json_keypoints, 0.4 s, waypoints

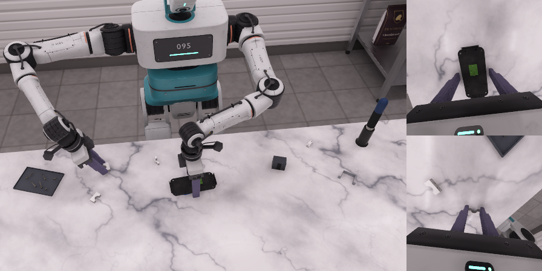R 362 -339 778, -8 33 -94, -97 -25 0, 34. L 479 -21 773, 0 0 -100, 100 7 0, 88. Base. Camera 1164 -101 1821, -65 11 -76, 16 99 0
{"right": {"points": [372.3, -379.0, 890.7, 388.5, -332.6, 777.9, 335.9, -346.0, 777.9]}, "left": {"points": [479.0, -21.0, 892.9, 533.5, -17.0, 773.1, 425.4, -24.7, 772.7]}, "base": [0.0, 0.0, 0.000]}

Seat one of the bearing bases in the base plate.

{"right": {"points": [373.1, -374.1, 920.7, 372.8, -331.8, 807.9, 353.2, -336.8, 807.9]}, "left": {"points": [475.6, -10.3, 917.9, 510.2, -7.7, 798.0, 442.0, -12.6, 797.7]}, "base": [-0.1, 0.0, 0.000]}
